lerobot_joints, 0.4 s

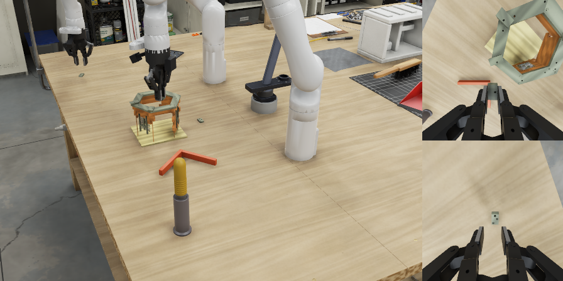R joints -28 50 4 75 -4 56 91, 565 -617 74, 0 0 -100, 85 -53 0, 30. L joints 37 24 11 96 -5 60 26, 448 110 204, 0 1 -100, -77 -63 -1, 15. Camera 864 1395 827, -36 -78 -51, -91 42 0
{"right_j1.pos": -27.6, "right_j2.pos": 49.6, "right_j3.pos": 4.3, "right_j4.pos": 74.6, "right_j5.pos": -4.2, "right_j6.pos": 56.2, "right_j7.pos": 90.7, "right_grip.pos": 35, "left_j1.pos": 37.0, "left_j2.pos": 24.3, "left_j3.pos": 10.7, "left_j4.pos": 95.8, "left_j5.pos": -4.8, "left_j6.pos": 60.3, "left_j7.pos": 25.8, "left_grip.pos": 17}

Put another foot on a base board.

{"right_j1.pos": -27.7, "right_j2.pos": 51.1, "right_j3.pos": 4.1, "right_j4.pos": 75.3, "right_j5.pos": -4.2, "right_j6.pos": 53.6, "right_j7.pos": 90.7, "right_grip.pos": 35, "left_j1.pos": 42.1, "left_j2.pos": 23.2, "left_j3.pos": 6.7, "left_j4.pos": 102.8, "left_j5.pos": -2.7, "left_j6.pos": 54.4, "left_j7.pos": 26.8, "left_grip.pos": 0}
